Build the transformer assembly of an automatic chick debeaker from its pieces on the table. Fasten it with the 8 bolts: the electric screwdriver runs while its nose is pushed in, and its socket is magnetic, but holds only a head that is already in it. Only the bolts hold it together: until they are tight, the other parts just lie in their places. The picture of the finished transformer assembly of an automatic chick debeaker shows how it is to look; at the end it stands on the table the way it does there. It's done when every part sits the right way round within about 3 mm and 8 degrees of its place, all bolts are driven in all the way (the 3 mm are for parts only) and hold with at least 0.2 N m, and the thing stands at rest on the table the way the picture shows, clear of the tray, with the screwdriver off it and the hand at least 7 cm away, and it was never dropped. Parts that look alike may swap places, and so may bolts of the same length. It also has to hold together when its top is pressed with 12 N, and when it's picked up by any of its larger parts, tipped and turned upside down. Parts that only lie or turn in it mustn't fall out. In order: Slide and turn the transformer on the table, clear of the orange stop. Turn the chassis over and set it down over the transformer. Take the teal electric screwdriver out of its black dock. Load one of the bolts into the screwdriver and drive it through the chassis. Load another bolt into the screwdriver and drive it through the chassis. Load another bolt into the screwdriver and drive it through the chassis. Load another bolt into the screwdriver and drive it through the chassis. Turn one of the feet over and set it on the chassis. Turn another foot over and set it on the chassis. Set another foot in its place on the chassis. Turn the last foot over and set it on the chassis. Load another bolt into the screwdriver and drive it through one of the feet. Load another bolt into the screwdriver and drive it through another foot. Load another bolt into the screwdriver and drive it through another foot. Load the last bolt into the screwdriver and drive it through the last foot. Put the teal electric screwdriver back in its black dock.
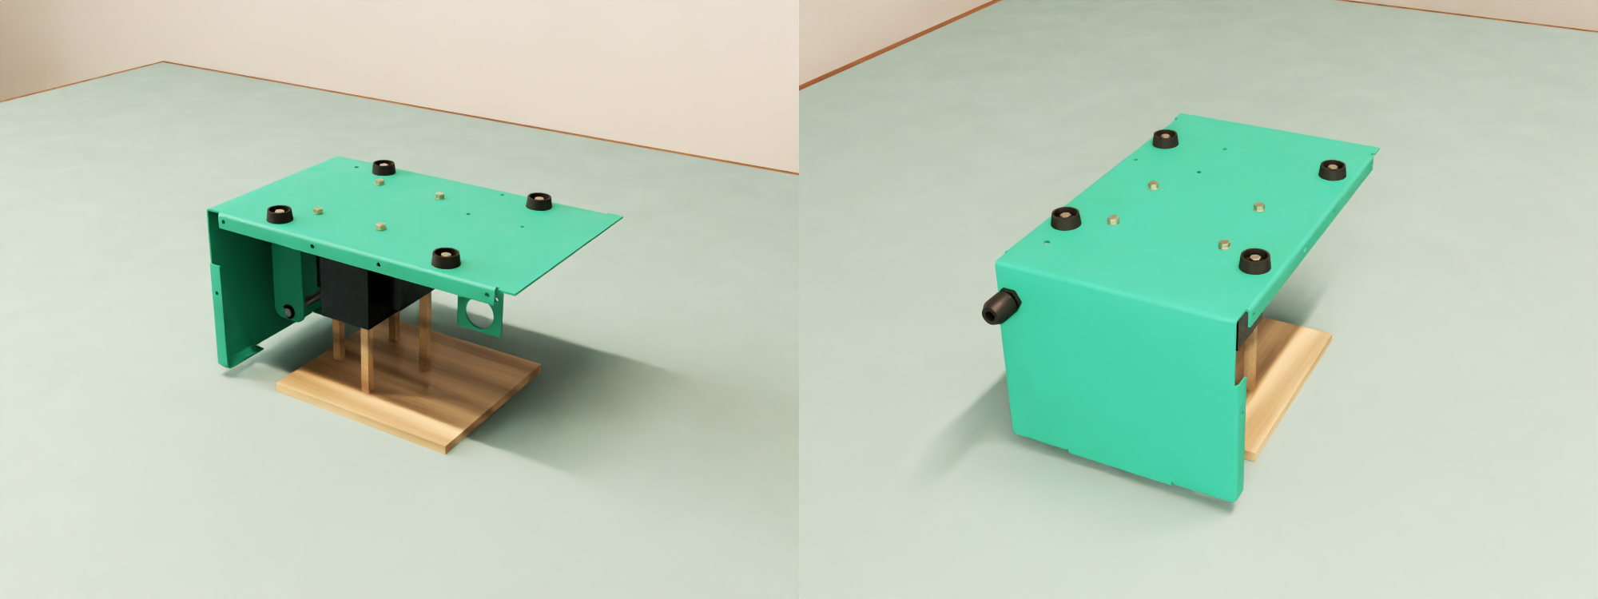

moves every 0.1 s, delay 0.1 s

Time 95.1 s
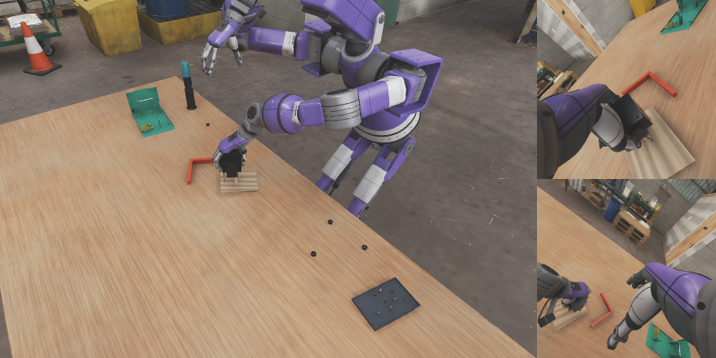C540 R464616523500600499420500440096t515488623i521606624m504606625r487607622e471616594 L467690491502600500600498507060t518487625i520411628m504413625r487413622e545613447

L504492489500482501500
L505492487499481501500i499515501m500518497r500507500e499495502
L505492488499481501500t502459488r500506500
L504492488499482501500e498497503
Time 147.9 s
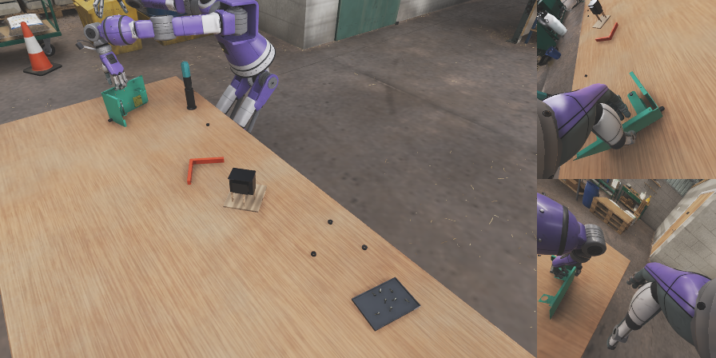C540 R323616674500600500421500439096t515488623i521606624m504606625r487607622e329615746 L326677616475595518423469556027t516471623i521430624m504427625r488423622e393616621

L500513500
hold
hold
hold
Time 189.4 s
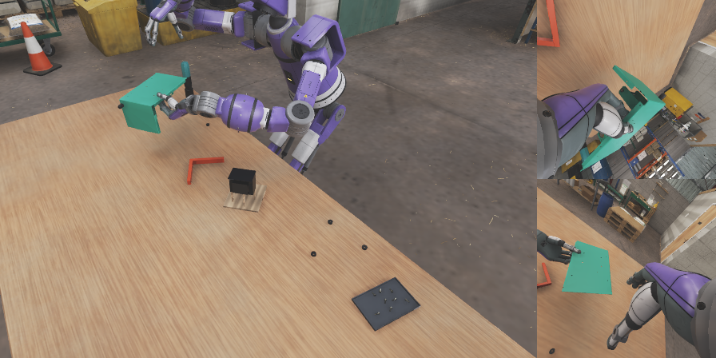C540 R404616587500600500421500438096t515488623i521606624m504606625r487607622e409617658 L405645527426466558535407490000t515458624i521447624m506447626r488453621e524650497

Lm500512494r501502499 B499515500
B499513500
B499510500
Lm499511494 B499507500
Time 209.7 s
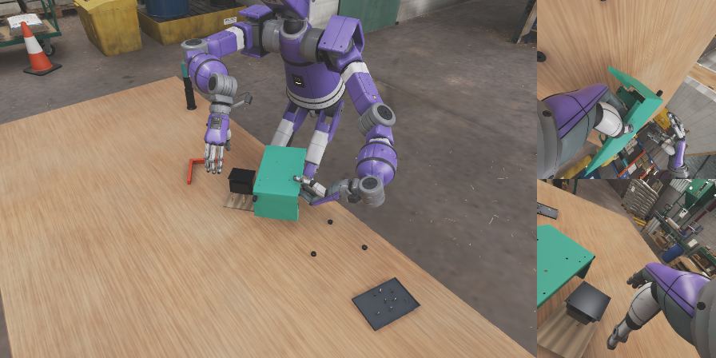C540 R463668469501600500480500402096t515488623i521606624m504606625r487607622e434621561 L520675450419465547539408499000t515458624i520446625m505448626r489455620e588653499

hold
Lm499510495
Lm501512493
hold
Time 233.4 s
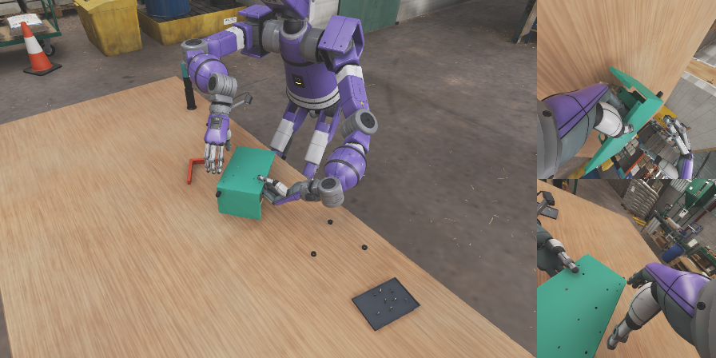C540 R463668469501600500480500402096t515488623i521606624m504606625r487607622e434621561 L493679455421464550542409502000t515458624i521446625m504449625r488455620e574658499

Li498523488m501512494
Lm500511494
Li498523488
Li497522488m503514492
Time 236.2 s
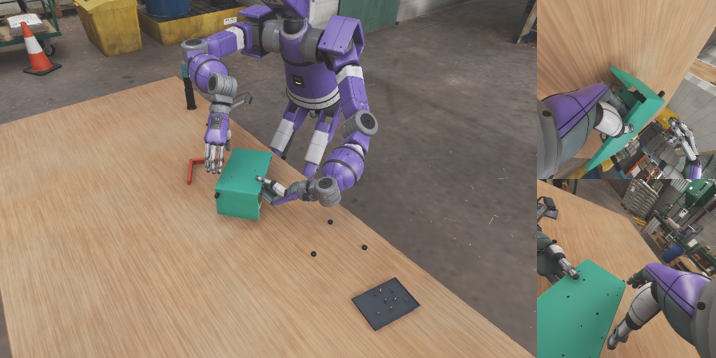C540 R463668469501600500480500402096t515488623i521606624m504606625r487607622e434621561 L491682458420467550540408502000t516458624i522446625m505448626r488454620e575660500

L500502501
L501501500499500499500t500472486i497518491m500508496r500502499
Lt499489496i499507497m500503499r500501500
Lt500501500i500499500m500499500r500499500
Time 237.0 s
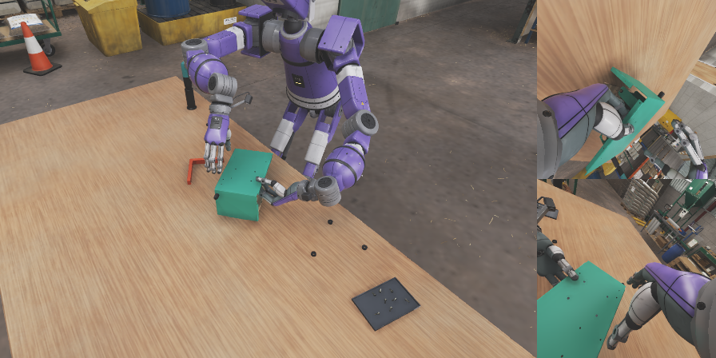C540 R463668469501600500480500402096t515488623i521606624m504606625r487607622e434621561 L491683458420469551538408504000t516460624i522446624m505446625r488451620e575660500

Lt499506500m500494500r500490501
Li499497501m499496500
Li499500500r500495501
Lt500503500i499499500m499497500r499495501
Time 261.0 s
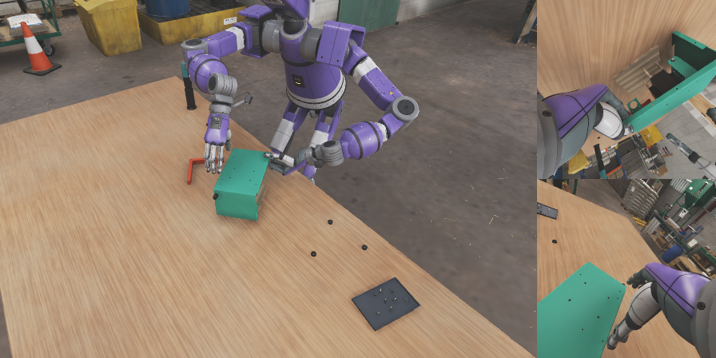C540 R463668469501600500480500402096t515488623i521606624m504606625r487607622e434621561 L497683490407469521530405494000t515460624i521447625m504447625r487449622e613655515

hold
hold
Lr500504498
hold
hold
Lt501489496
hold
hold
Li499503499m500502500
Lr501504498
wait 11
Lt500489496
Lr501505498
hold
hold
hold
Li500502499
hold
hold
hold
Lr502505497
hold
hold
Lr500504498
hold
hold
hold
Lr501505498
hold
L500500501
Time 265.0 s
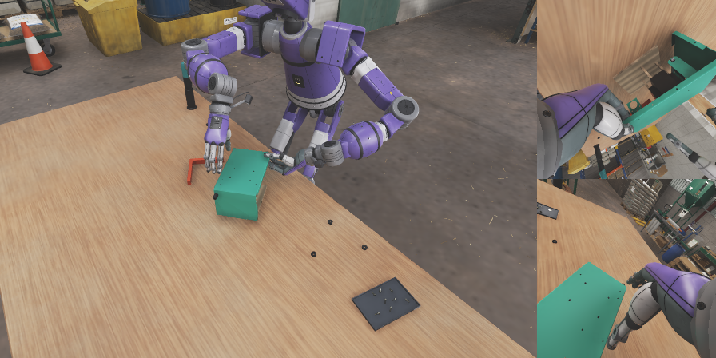C540 R463668469501600500480500402096t515488623i521606624m504606625r487607622e434621561 L497683490407469521530405494000t515460624i521447625m504447626r487450622e613655515

L501500501
L501500501501501500500
L501499501
L501499501
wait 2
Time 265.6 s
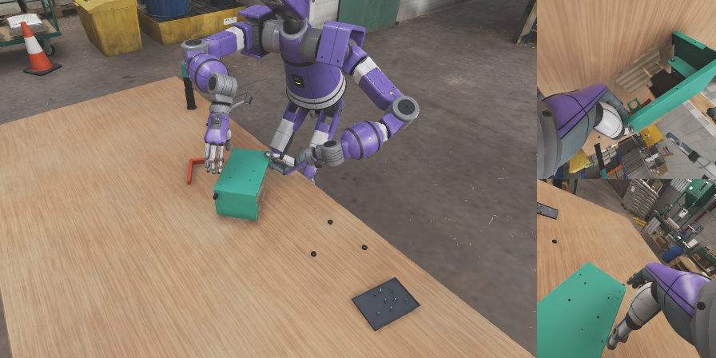C540 R463668469501600500480500402096t515488623i521606624m504606625r487607622e434621561 L498682490407469521530405493000t515460624i521447625m504447626r487450622e613655515

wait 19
Lt499489496
Lt499490497i500502500
Lt500496499i500501500m500501500r501502499
Lt500501500i500500499m500499500r500499500
Li500499500
Lt500501500i500498500m500498500r500498500
Lt500502500i500497500m500497500r500498500
Lt500503500i500497500m500497500r500497500
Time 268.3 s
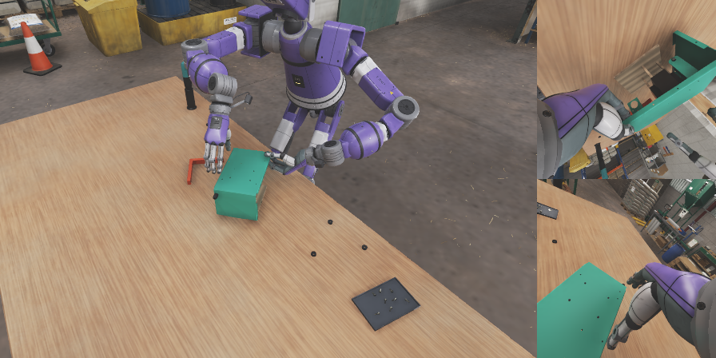C540 R463668469501600500480500402096t515488623i521606624m504606625r487607622e434621561 L498682490407469521530405493002t516462625i521445625m504445626r487448622e613655515

L500500500t500502500
Li500499500
Lm500498500r500495500
Lm500499500r500496500
Lt500504500i500496501m500496500r500494500
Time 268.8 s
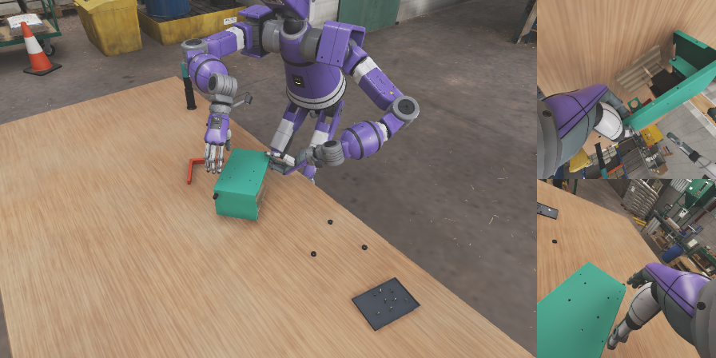C540 R463668469501600500480500402096t515488623i521606624m504606625r487607622e434621561 L498682490407469521530405493006t516464625i521443625m504442626r487444622e613655515

hold
hold
Li500499500
hold
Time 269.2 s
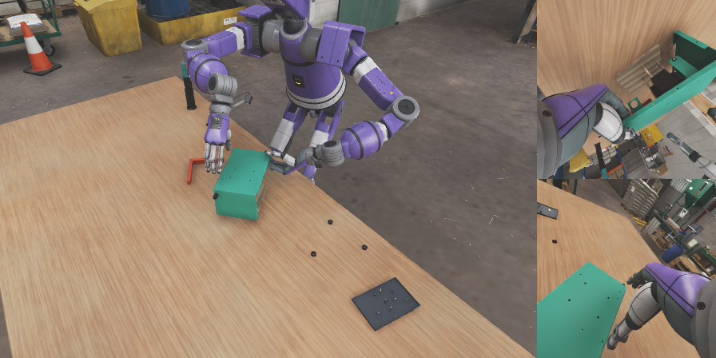C540 R463668469501600500480500402096t515488623i521606624m504606625r487607622e434621561 L498682490407469521530405493014t515468625i521439626m504438626r487439622e613655515

hold
Lt500501500i500499500m500499500r500499500
Lm500500499
L501500500t500506500i500494500m500494500r500494500
L503500499t499500500i500499500m499500500r500499500
L504500499t500505500i500495500m500495500r501495500
L504500499t500501500i500498500m500498500r500498500
L505499499t500506500i500494500m500494500r500494500
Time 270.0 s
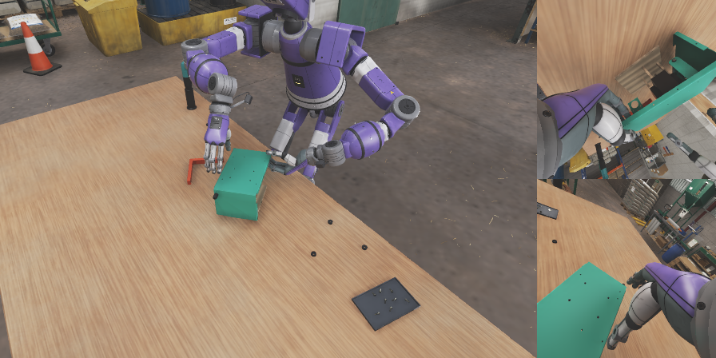C540 R463668469501600500480500402096t515488623i521606624m504606625r487607622e434621561 L499683490407469521530405493020t515471625i521436626m504436626r487435622e614655515

L506499499t500502500i500498500m500498500r500498500
L508500498t500505500i500496500m500496500r500496500
L511501498t500500499i500501500m500501500r500501500
L511500498t500505500i500496500m500496500r500496500
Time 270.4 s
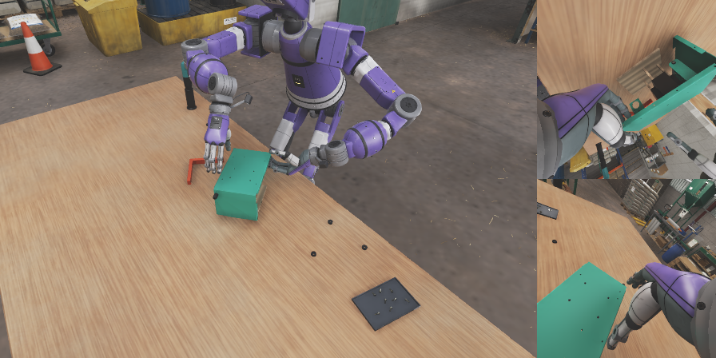C540 R463668469501600500480500402096t515488623i521606624m504606625r487607622e434621561 L502682489407469521530405493029t515475625i521431626m504431625r487430622e616653516

L509499498
L506499499
L502500500
hold
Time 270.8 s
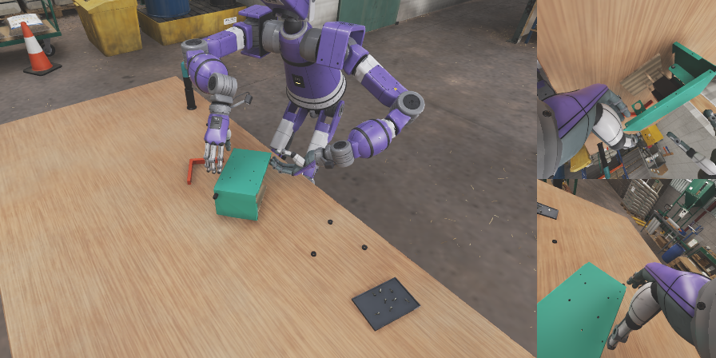C540 R463668469501600500480500402096t515488623i521606624m504606625r487607622e434621561 L506682488407469521530405493037t515479624i521427626m504427626r487427622e618652517

hold
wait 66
R499499502 L502498499
R494497509500501498500 L507491499499500500500
R488495517500501497500 L512482498497502500500
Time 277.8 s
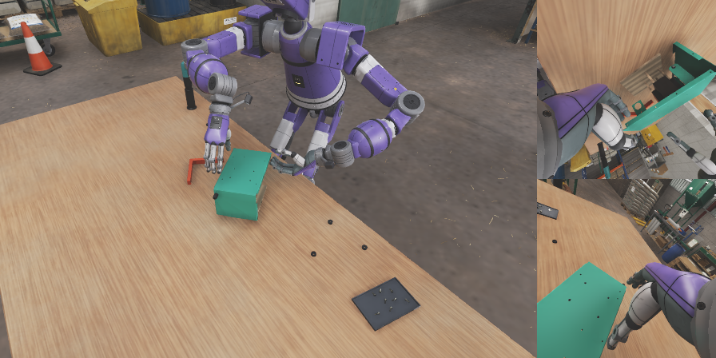C540 R463668469501600500480500402096t515488623i521606624m504606625r487607622e434621561 L506682488407469521530405493038t515480625i521427626m504427626r487426622e618651517

R483493524500501496500 L513473496491506499500
R480492529500502494500 L512468495485509498500
R477492532500503493500 L509467495480512498500
R475492534500503493500 L506467495477513498500
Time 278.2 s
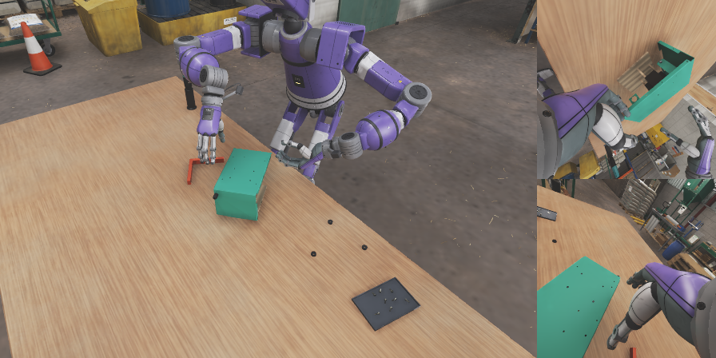C540 R456665479507600499477500403096t515488623i521606624m504606625r487607622e425621571 L511672487409474532528404503038t515480625i521427626m504427626r487426622e622643516

R475491534500502494500 L504468496477513497500e498486492
R476490533500502494500 L503471496477514497500
R477488533500502493500 L502476494478514497500
R477488534500502493500e485495540 L502481493478513497500
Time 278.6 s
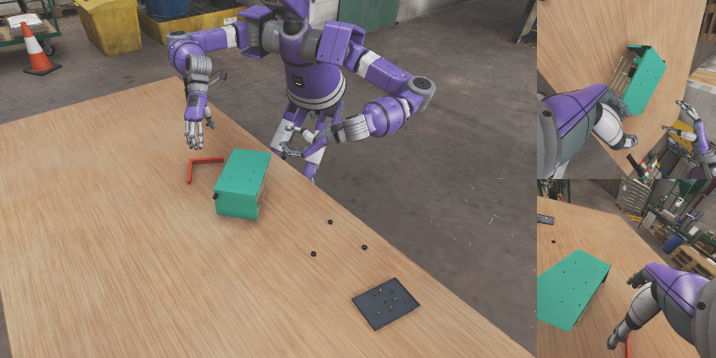C540 R446661494516599497474502404096t515488623i521606624m504606625r487607622e414621588 L514658486417493556528409531038t515480625i521427626m504427626r487426622e621637513

R477490535501502493500 L501488492477513498500
R476491535501503493500 L501492491477514498500
R475492534500503493500 L501494490477514497500
R475490533500502494500 L501494490477514497500
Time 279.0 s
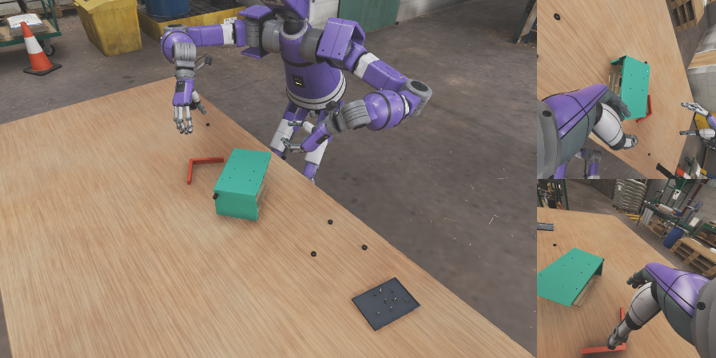C540 R436656509526596496470505405096t515488623i521606624m504606625r487607622e409620606 L515653483430518569534423554038t515480625i521427626m504427626r487426622e616638509

R476490533500502494500 L500493492478513497500
R476490534500502493500 L500493492477513497500
R476490534500502493500 L500493492477513497500
R478490533500503494500 L501493492477513497500
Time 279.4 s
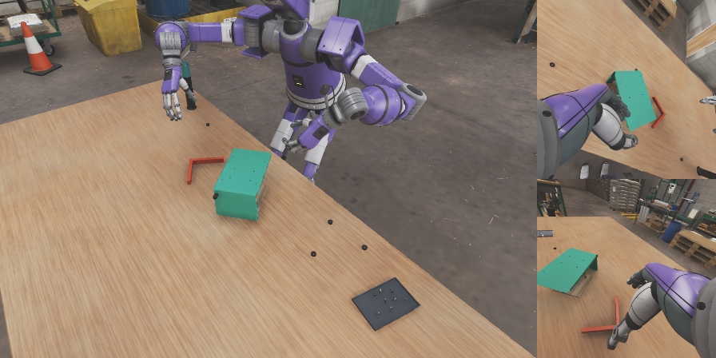C540 R426652524535593494468506406096t515488623i521606624m504606625r487607622e407621623 L516651479447546571543443570038t515480625i521427626m504427626r487426622e611639505

R481492529500502495500 L501494492477514497500
R486495523500501495500 L501494492477514497500
R492497512 L501494492478513497500
L502495494478513497500
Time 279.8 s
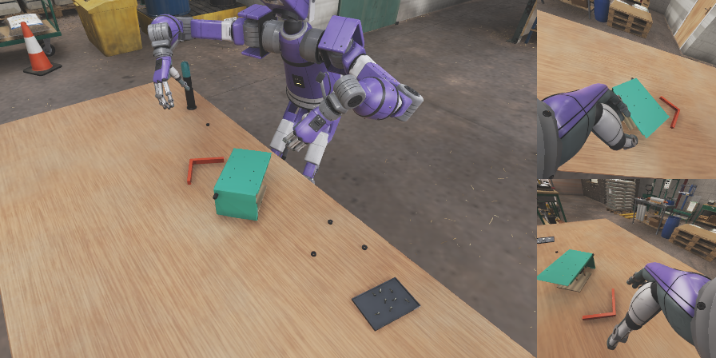C540 R418648537543590492465508407096t515488623i521606624m504606625r487607622e409621636 L517650475463572559557467575038t515480625i521427626m504427626r487426622e607638502

L502495494477514497500e501493499
L501495495480512498500
L500497498489506499500
L500499499496502499500
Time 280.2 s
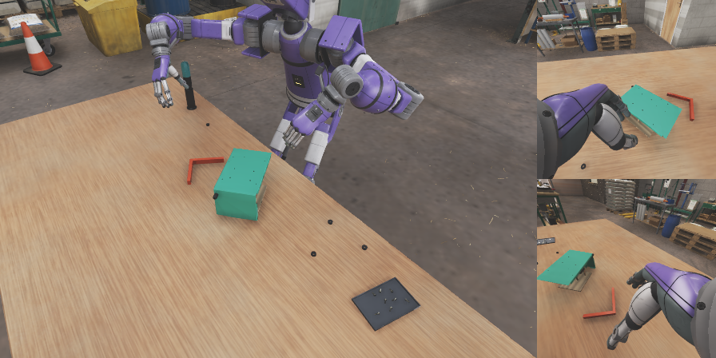C540 R418648538543590492465509407096t515488623i521606624m504606625r487607622e409620637 L518648471476589539570488570038t515480625i521427626m504427626r487426622e607636501

hold
hold
hold
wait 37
B498501500
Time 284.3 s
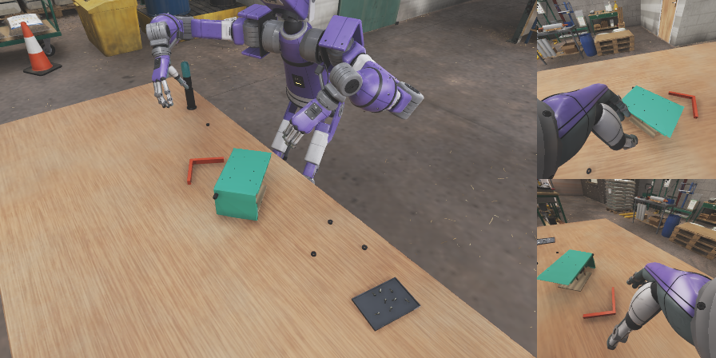C540 R418648538543590493465509407096t515488623i521606624m504606625r487607622e409620637 L518648471477590536571490569038t515480625i521427626m504427626r487426622e606636501

B489504500
B475509500
L503499502500500501500 B461514500
B452517500
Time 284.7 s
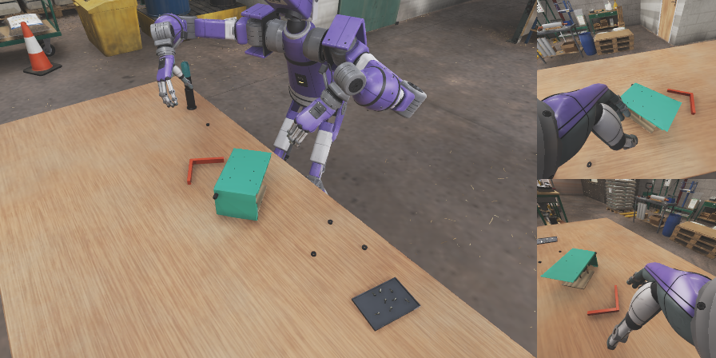C540 R423648542544590493465509407096t515488623i521606624m504606625r487607622e414620640 L524648475477590537572490569038t515480625i521427626m504427626r487426622e611636504

B447519501
L500500501 B448519501
B453517500
B462514500
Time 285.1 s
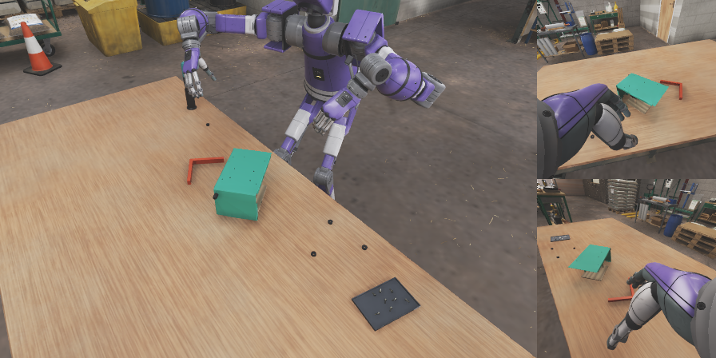C540 R444648556543590493465509407096t515488623i521606624m504606625r487607622e432620654 L544648490476590536571491569038t515480625i521427626m504427626r487426622e630636519

B475509500
B489504500
B499500492
B502499477
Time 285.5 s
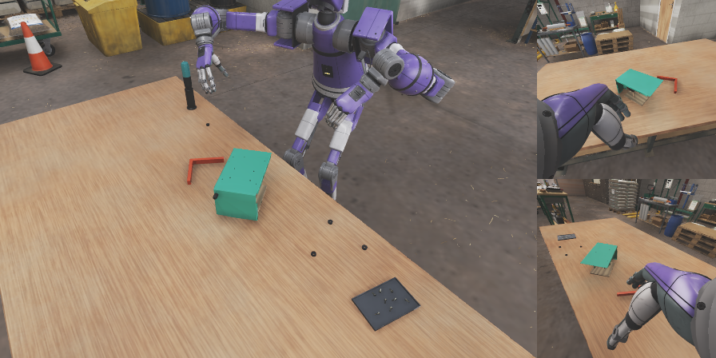C540 R452647563543590492465509407096t515488623i521606624m504606625r487607622e443620662 L552648496476590536571491569038t515480625i521427626m504427626r487426622e641636527

B501500460
B500500446
B499500438
B499500434
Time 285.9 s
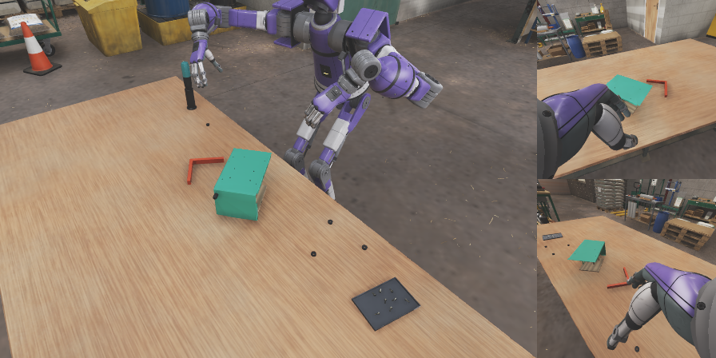C540 R443648578542590487453509412096t515488623i521606624m504606625r487607622e446620675 L534648499481590539580491559038t515480625i521427626m504427626r487426622e628636519

B500500436
B500500443
B500500456
B500500472
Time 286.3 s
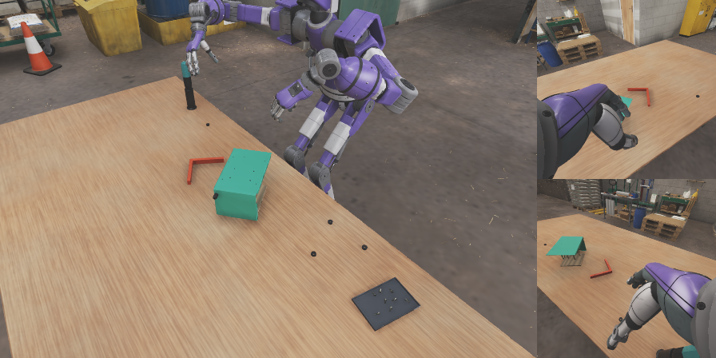C540 R434648603539590479438509422096t515488623i521606624m504606625r487607622e456620698 L509648508489590542589490544038t515480625i521427626m504427626r487426622e605636510

B500500489
hold
hold
hold
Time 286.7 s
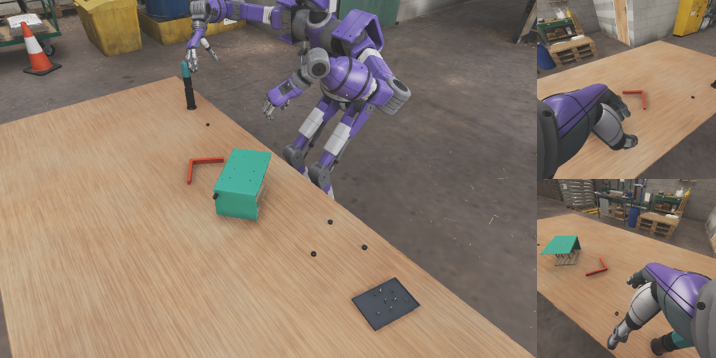C540 R434648607538590478436509424096t515488623i521606624m504606625r487607622e460620704 L505648510490590542591490541038t515480625i521427626m504427626r487426622e599636509

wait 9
Rt501500500
Rt518510502i500495501m500498499r500499500
Rt548541496i501483497m500494498r500493499
Rt557572478i502479487m501484492r500483495
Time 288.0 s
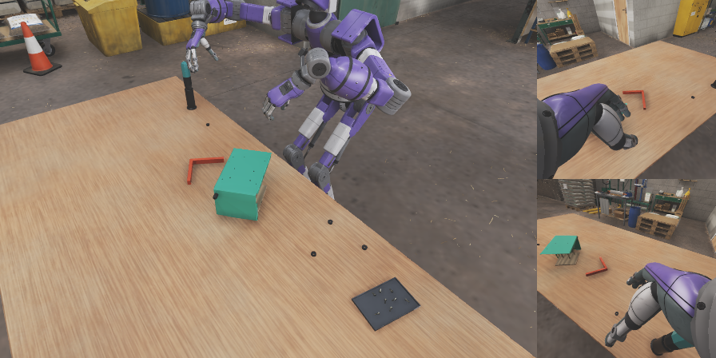C540 R434648607538590478436509424096t525493625i521602625m504605625r487606622e459620703 L505648510490590542591491541038t515480625i521427626m504427626r487426622e599636509

Rt534591459i502482481m501484490r499477488
Rt506572459i501490484m501486489r499481486
Rt490542473i500498492r499491491
Rt490515491r500497496
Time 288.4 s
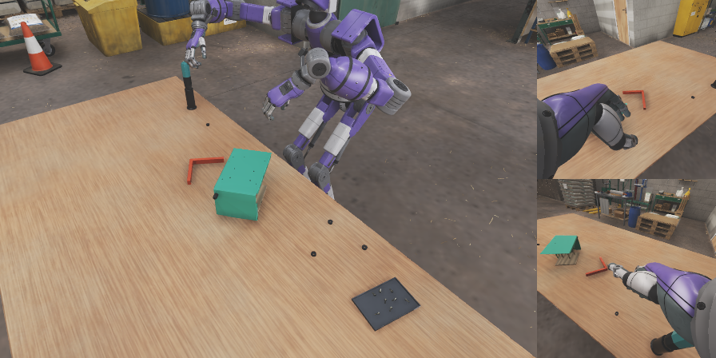C540 R434648607538590478436509424000t572587585i523579607m505586613r487580609e459620703 L505648510490590542591491541038t515480625i521427626m504427626r487426622e599636509

Rt494505498m500499499r500499498
hold
hold
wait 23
R500494500
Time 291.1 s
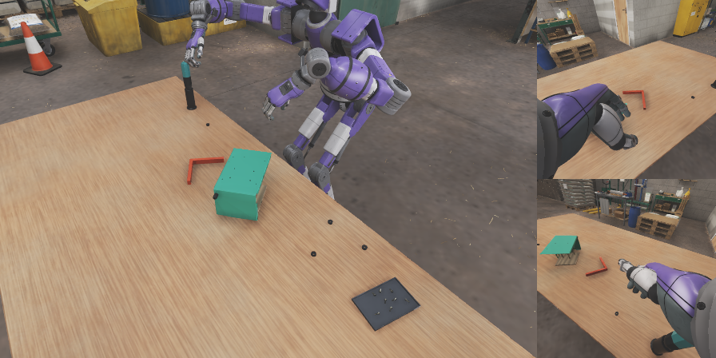C540 R434648607538590478436509424000t564596580i523580605m505584611r487579606e459620703 L505648510490590542591491541038t515480625i521427626m504427626r487426622e599636509

R500480500
R500469500
R500465500
R500464500
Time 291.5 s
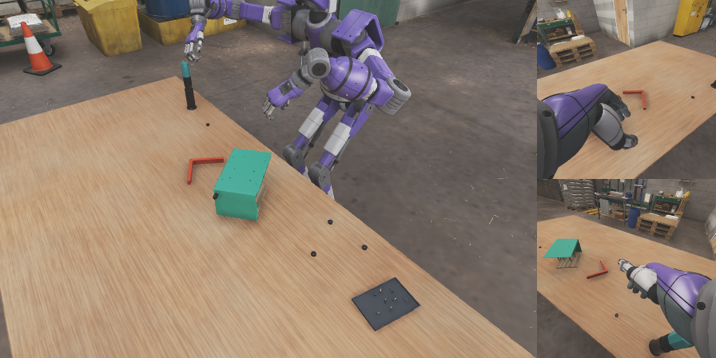C540 R434640607538590478436509424000t564596580i523580605m505584611r487579606e459619702 L505648510490590542591491541038t515480625i521427626m504427626r487426622e599636509

R500464500
R499470500
R499483500
hold
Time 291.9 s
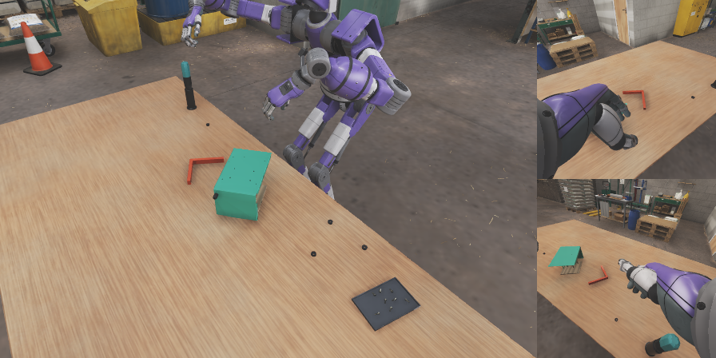C540 R434625607538590478436509424000t564596580i523580605m505584611r487579606e456615698 L505648510490590542591491541038t515480625i521427626m504427626r487426622e599636509

hold
hold
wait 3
R501500500
R502500500499500498500
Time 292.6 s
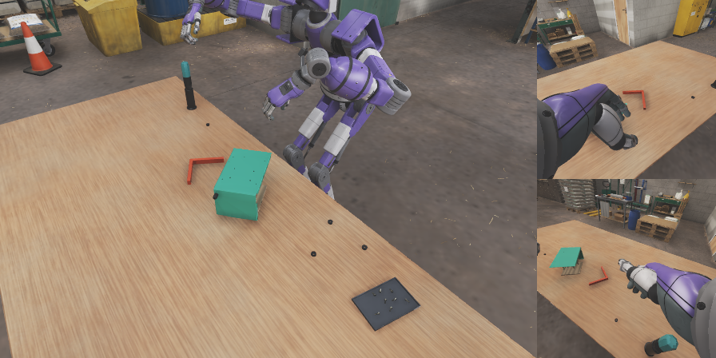C540 R433624607538590478436509424000t564596580i523580605m505584611r487579606e456615697 L505648510490590542591491541038t515480625i521427626m504427626r487426622e599636509

R503501499498501496500
R506501497498502492500
R509500496497503488500
R511500496495504485500
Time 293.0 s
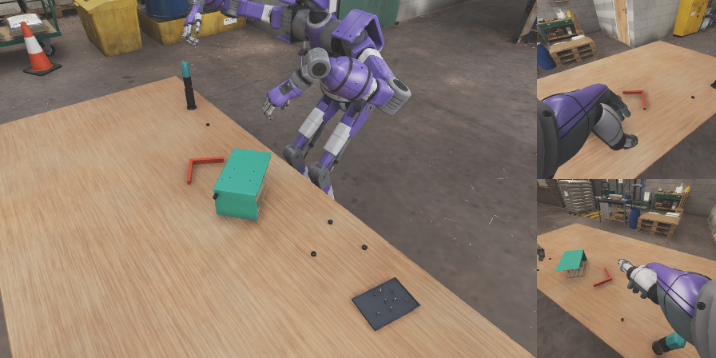C540 R436624606546585475435513425000t564596580i523580605m505584611r487579606e456615698 L505648510490590542591491541038t515480625i521427626m504427626r487426622e599636509

R513499496494504482500
R514497495493505478500
R515495494493506474500
R515492495493507470500
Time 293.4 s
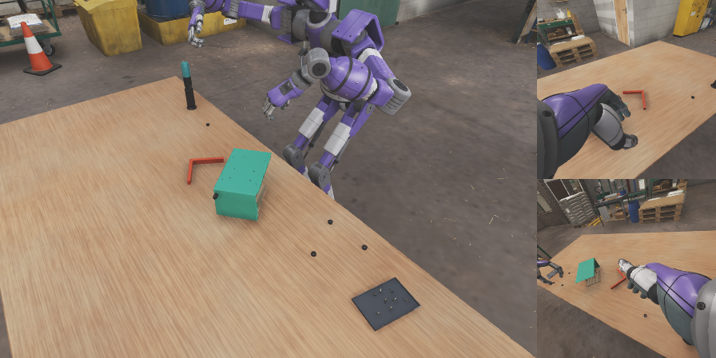C540 R443623604566566464436525428000t564596580i523580605m505584611r487579606e457618699 L505648510490590542591491541038t515480625i521427626m504427626r487426622e599636509

R513488496493509467500
R510485497494509464500
R506482498494509460500
R501479500494510456500
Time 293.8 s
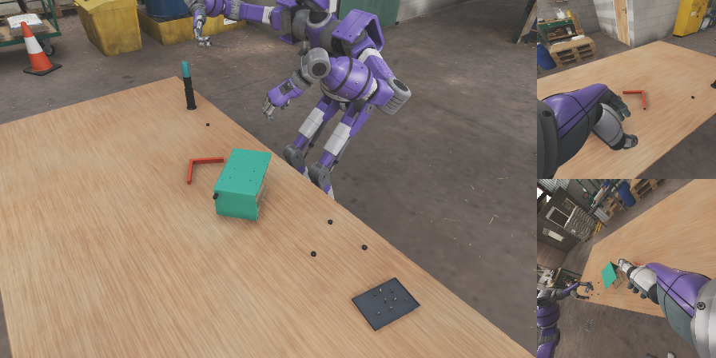C540 R449615601584521449446549432000t564596580i523580605m505584611r487579606e459621702 L505648510490590542591491541038t515480625i521427626m504427626r487426622e599636509

R495477502495510455500
R490475504495509453500
R486473506493507455500
R484470509492506457500
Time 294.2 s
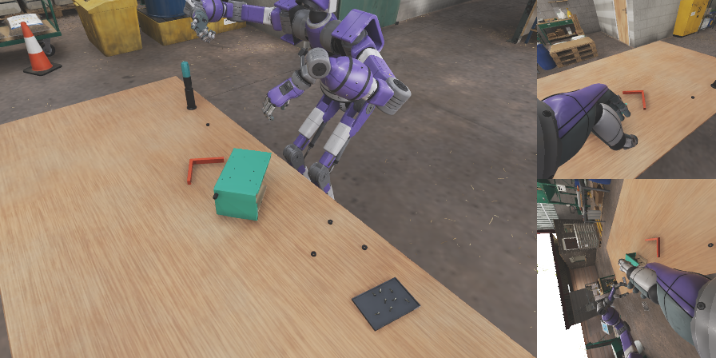C540 R445602602569461439479570432000t564596580i523580605m505584611r487579606e461623706 L505648510490590542591491541038t515480625i521427626m504427626r487426622e599636509

R484468511490505460500
R485468513489504465500
R483468514488504466500
R480472515488504466500
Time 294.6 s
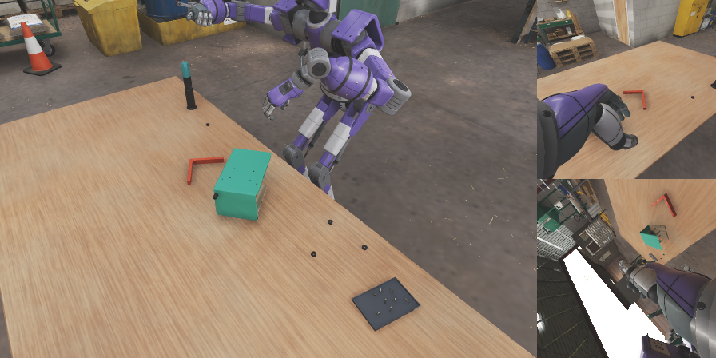C540 R436587608530422445513561422000t564596580i523580605m505584611r487579606e465624711 L505648510490590542591491541038t515480625i521427626m504427626r487426622e599636509

R477478515490504466500
R475485515491503465500
R473492515492503464500
R474501514494503464500
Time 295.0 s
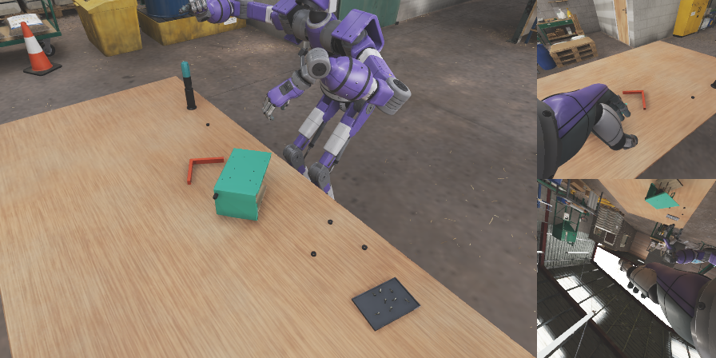C540 R424578615482411457535535413000t564596580i523580605m505584611r487579606e469622716 L505648510490590542591491541038t515480625i521427626m504427626r487426622e599636509

R475508512496502464500
R477514511497501464500
R480520509497501464500
R484526507498500465500
